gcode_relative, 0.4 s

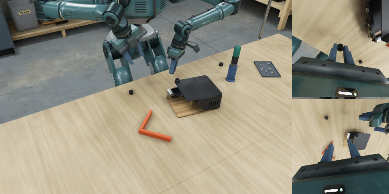R 428 -254 240, 0 38 -92, -13 92 38, 44. L 369 -23 71, -1 -19 -98, 55 -82 15, 20. Base. Camera 1262 -699 794, -67 40 -63, 51 86 0

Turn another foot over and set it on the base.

T1 G91 G1 X-0.9 Y75.8 Z6.5 A23.7 B-6.1 C5.1 S44.5
T2 G91 G1 X16.3 Y7.8 Z53.5 A-22.8 B4.9 C6.1 S0.6
